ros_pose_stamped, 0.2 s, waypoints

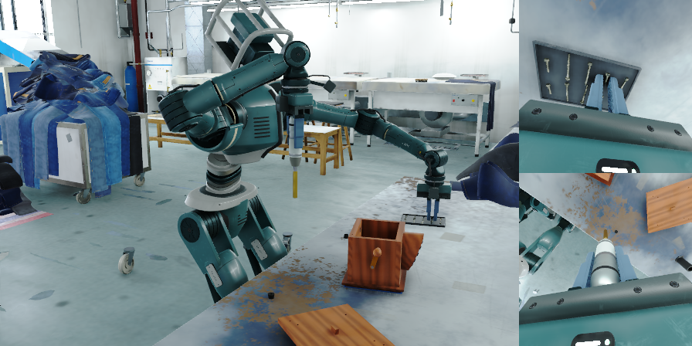R 400 -341 381, 0 0 -100, 76 -64 0, 32. L 563 353 15, -1 0 -100, 97 25 -1, 10. Base. Camera 1020 -1482 623, -52 82 -24, 85 53 -2
right_pose: {position: {x: 0.3996, y: -0.3409, z: 0.3815}, orientation: {x: 0.907, y: 0.421, z: -0.001, w: 0.001}}
right_gripper: {position: 0.0316}
left_pose: {position: {x: 0.5626, y: 0.3533, z: 0.0150}, orientation: {x: -0.614, y: -0.789, z: 0.003, w: 0.001}}
left_gripper: {position: 0.0102}
base: {forward: 0.0000, left: 0.0000, turn_left: 0.000}

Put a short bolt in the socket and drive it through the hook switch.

right_pose: {position: {x: 0.3994, y: -0.3407, z: 0.3824}, orientation: {x: 0.907, y: 0.421, z: -0.001, w: 0.001}}
right_gripper: {position: 0.0002}
left_pose: {position: {x: 0.5633, y: 0.3534, z: 0.0135}, orientation: {x: -0.614, y: -0.789, z: 0.003, w: 0.001}}
left_gripper: {position: 0.0103}
base: {forward: 0.0000, left: -0.0002, turn_left: 0.000}
